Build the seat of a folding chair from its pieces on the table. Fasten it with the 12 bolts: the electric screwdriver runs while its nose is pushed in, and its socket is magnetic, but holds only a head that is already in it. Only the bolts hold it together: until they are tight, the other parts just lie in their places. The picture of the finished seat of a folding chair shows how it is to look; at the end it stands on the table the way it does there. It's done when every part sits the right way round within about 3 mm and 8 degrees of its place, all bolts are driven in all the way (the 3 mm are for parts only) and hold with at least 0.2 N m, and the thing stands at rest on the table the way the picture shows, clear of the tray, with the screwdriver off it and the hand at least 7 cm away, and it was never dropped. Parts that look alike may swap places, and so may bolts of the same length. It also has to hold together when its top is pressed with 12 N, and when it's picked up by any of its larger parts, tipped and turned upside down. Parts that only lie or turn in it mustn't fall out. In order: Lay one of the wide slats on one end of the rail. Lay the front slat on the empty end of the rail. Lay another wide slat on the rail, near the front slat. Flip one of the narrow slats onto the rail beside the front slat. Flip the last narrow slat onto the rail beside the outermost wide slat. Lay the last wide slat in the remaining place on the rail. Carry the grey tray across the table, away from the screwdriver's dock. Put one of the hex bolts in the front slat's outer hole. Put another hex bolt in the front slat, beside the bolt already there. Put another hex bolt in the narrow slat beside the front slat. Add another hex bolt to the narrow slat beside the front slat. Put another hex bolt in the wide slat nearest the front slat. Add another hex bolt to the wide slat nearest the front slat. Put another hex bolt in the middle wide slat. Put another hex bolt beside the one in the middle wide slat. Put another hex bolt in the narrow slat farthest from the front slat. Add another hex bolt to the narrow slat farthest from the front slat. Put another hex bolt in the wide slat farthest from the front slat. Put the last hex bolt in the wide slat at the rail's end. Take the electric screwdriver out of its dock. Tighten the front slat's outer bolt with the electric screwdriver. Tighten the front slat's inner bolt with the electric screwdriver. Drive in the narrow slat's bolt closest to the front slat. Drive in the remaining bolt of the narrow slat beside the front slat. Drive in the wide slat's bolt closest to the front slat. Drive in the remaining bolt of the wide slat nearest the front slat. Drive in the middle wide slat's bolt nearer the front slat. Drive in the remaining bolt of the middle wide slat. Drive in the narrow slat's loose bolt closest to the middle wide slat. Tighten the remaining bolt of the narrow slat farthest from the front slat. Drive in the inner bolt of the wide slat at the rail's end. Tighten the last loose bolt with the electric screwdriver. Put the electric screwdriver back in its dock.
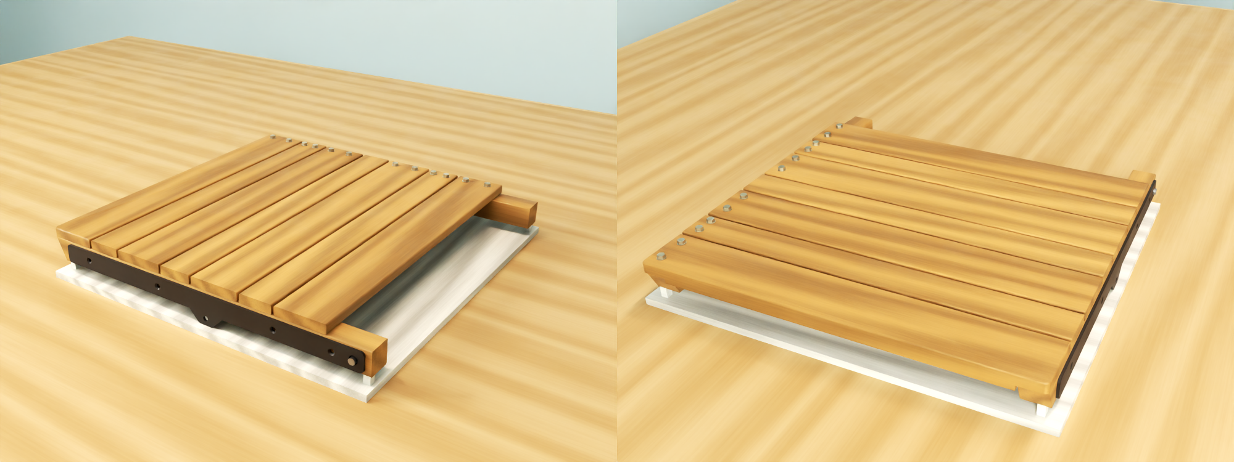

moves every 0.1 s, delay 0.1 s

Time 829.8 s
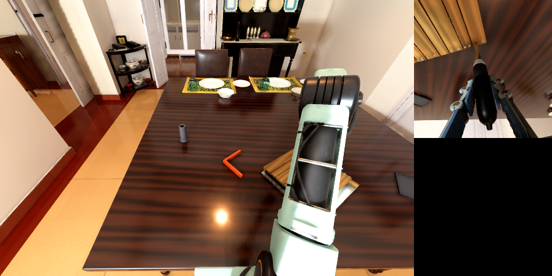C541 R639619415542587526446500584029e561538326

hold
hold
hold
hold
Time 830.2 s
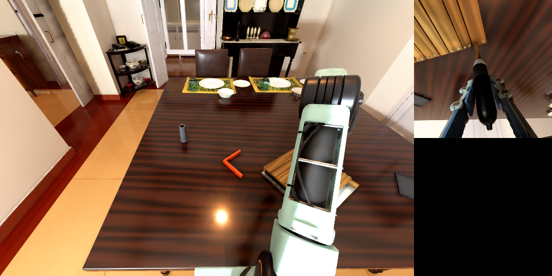C540 R639619415542587527446500584029e561538326

hold
hold
hold
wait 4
Re498505505
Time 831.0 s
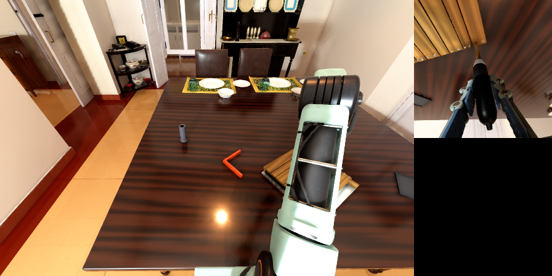C540 R639619415542587526446500584029e561538326

hold
hold
hold
R501512500
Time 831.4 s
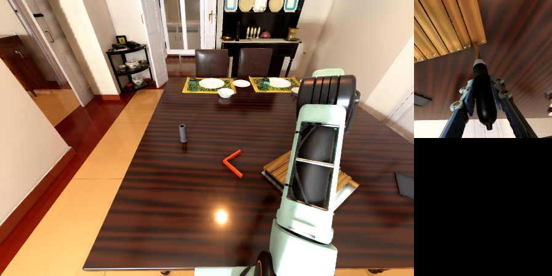C540 R639619415542587526446500584029e560538326

R501505500
R500498500
R500492500
R501490498
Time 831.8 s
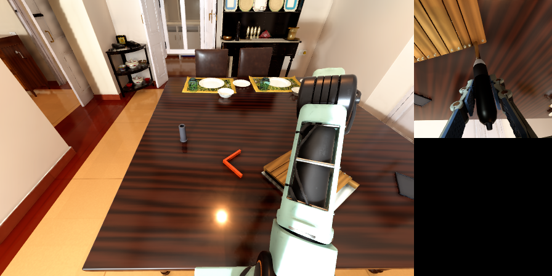C541 R639618414542587526446501584029e560538325

R505489493
R507494489
R507501490
R504502494
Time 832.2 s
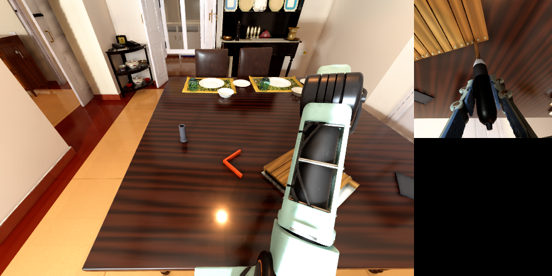C541 R641615411541587526447501585029e561535323

R502500496
hold
hold
hold
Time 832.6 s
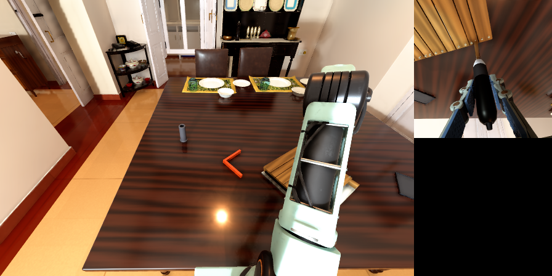C541 R642616410541587526447501584029e561535323

hold
hold
hold
hold
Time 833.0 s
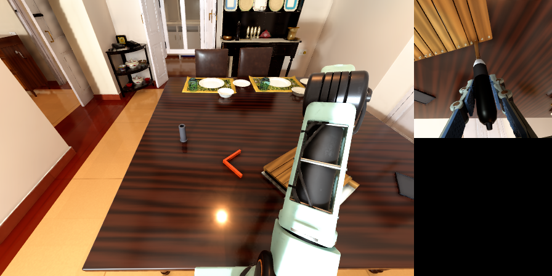C541 R642616410542587526447501585029e561535323

hold
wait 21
R499500500
R499502500
R499505500
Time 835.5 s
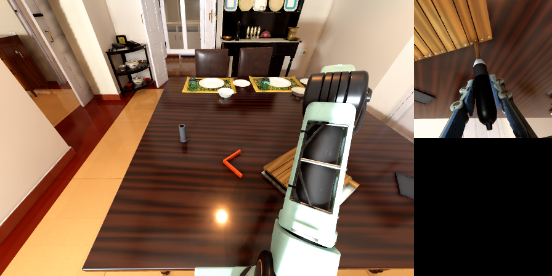C541 R642616410542587526447501585029e561535323

R500509500
R500510500
R500512501
R500511500
